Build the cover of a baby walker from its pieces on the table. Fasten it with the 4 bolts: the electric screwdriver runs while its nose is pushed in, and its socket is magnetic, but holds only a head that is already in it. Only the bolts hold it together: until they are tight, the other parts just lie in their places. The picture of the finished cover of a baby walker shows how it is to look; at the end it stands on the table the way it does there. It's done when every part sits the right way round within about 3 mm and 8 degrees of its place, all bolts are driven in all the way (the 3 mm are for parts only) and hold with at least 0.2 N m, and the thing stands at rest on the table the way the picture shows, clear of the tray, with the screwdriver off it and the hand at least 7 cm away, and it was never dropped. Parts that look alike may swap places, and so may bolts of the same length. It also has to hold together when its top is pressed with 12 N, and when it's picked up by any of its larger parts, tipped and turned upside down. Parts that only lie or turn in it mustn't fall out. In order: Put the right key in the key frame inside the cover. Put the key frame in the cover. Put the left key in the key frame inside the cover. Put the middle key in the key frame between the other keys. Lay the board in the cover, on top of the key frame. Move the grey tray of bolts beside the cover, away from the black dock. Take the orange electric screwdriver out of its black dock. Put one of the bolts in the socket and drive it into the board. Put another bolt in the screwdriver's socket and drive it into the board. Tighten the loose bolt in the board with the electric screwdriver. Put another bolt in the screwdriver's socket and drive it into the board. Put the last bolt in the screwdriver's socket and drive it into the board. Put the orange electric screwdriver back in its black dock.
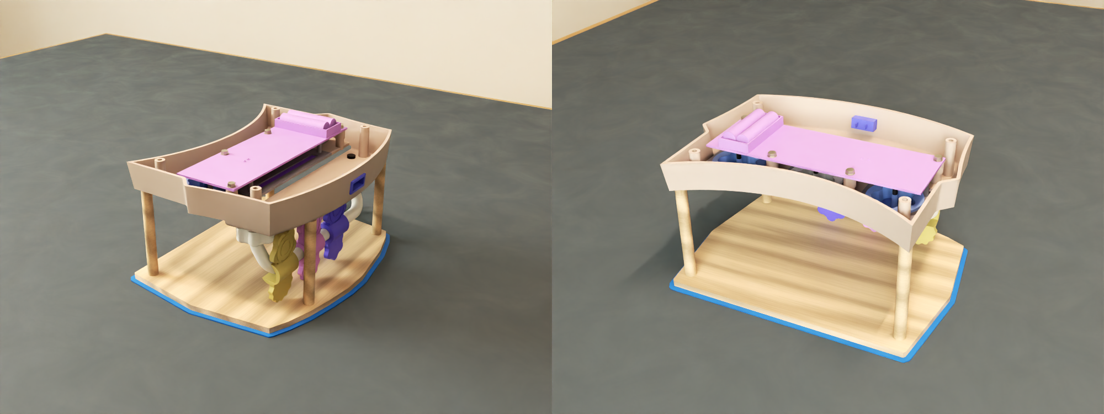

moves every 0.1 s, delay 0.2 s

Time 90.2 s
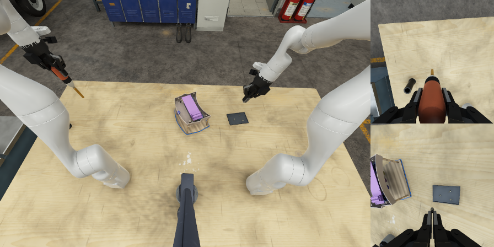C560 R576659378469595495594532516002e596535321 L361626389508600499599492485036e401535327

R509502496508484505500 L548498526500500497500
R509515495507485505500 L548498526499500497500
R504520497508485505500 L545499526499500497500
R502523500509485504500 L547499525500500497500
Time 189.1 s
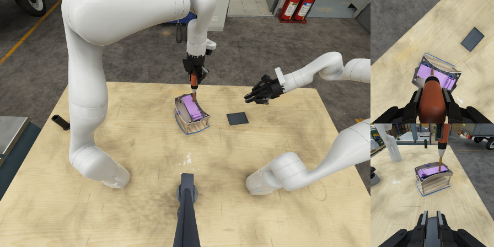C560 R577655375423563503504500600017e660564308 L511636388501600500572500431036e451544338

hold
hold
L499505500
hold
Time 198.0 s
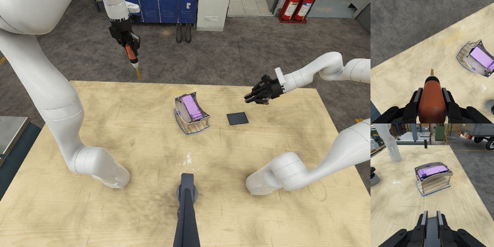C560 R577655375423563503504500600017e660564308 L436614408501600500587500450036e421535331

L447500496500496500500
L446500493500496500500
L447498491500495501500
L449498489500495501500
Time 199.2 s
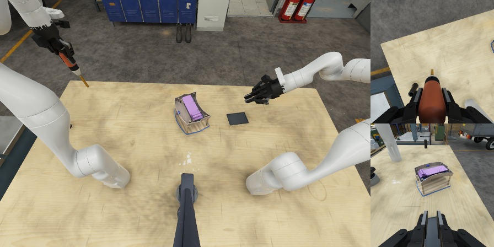C560 R577655375423563503504500600017e660564308 L368614393500600500595501469036e402533322

L455497472500496500500
L453498472500495500500
L454503472500495500500
L458509470499496501500
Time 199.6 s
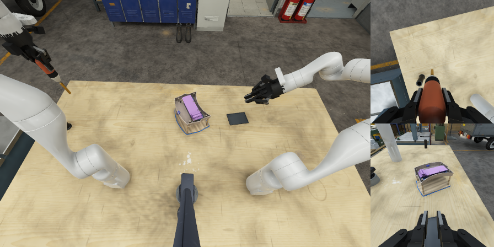C560 R577655375423563503504500600017e660564308 L348613381500600501597500475036e396534319

L464517469499496501500
L471527472500495500500
L479536479500496500500
L487544486
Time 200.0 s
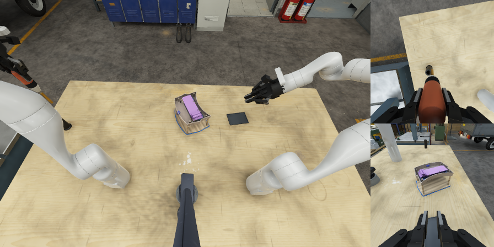C560 R577655375423563503504500600017e660564308 L332618370499600500598500480036e392534318

L494548493500499501500
L500550497
L503545499
L503539501
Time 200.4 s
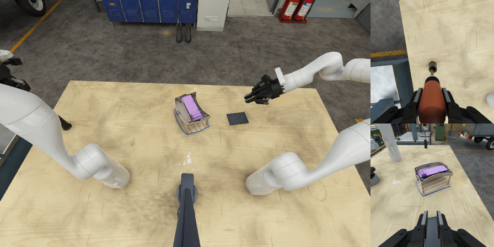C560 R577655375423563503504500600017e660564308 L326636363500600500599500484036e387536319

L502529502
L502519502
L501512501
L500507500
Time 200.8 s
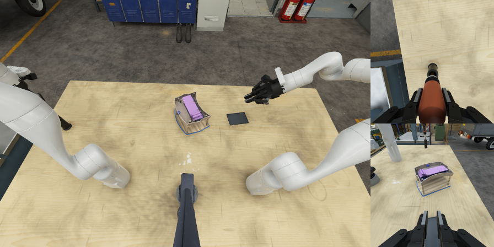C560 R577655375423563503504500600017e660564308 L326654363499600500599501485036e384538322

L500507499
L500506500
L501506500
L501505500
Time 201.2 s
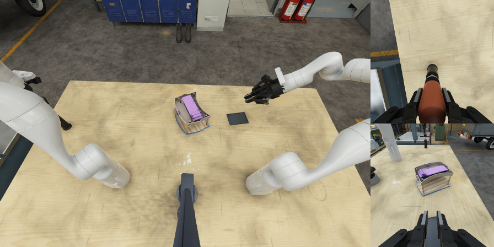C560 R577655375423563503504500600017e660564308 L327658363499600500599501484036e383539323

L501503500
L500501500
hold
hold
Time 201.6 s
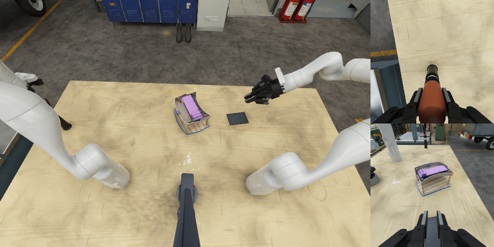C560 R577655375423563503504500600017e660564308 L327661363499600500599501485036e382540324

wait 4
L501501500500500499524
hold
hold
hold
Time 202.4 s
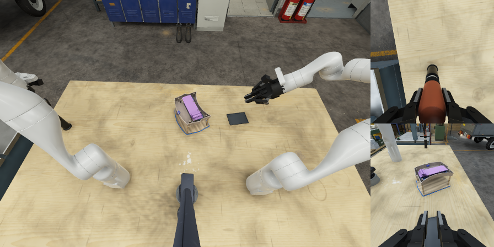C560 R577655375423563503504500600017e660564308 L327661363499600500599501485036e382540324

L499500500
hold
hold
hold
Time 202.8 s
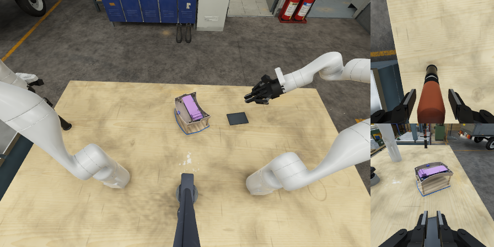C560 R577655375423563503504500600017e660564308 L327661363500600500599500484060e382540324

L500497499
L500491499
L500482499
L500476500
L499473500
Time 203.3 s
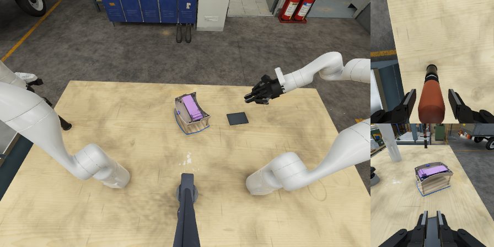C560 R577655375423563503504500600017e660564308 L327660363500600500599500484061e382540324

L499473500
L499477500500500500500
L500483500
L500489500
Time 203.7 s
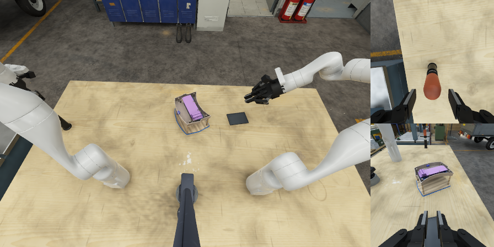C560 R577655375423563503504500600017e660564308 L327647362500600500599500484060e386537320

L500496500
hold
hold
hold
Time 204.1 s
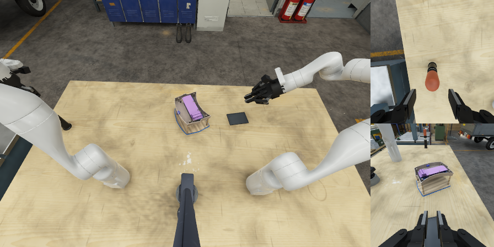C560 R577655375423563503504500600017e660564308 L327643362499600500599501484060e387536319

hold
hold
hold
hold
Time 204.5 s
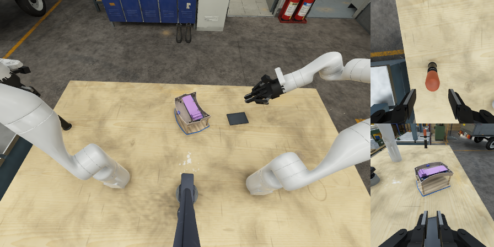C560 R577655375423563503504500600017e660564308 L327644362500600500599500484061e387536320

hold
hold
hold
hold
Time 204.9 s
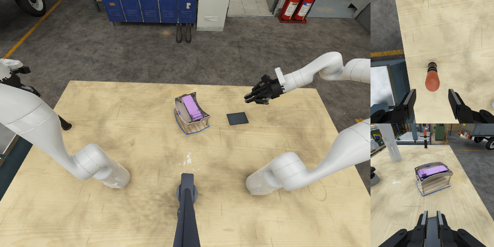C560 R577655375423563503504500600017e660564308 L327644362500600500599500484060e387536320

done
